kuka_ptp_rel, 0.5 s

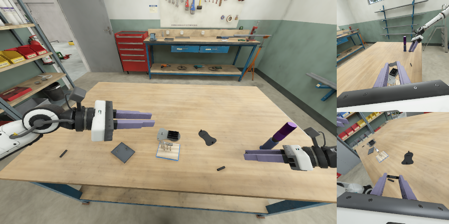R joints 67 98 -102 101 -23 47 -69, 368 -371 126, 38 71 -59, 54 -69 -48, 43. L joints 49 61 -51 125 -79 38 -26, 435 44 307, 28 -88 -37, -95 -31 0, 28. Torso joints 381. Base. Head -4 42. Camera 153 -6 596, 74 -5 -67, -7 -100 0

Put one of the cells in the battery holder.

R: PTP_REL {A1 -1.95, A2 -7.03, A3 -5.76, A4 5.24, A5 34.07, A6 0.41, A7 2.18}
R: GRIP(39.6)
L: PTP_REL {A1 1.27, A2 -0.06, A3 0.13, A4 -0.05, A5 0.40, A6 0.69, A7 0.86}
SET_torso({t1 -6.6})
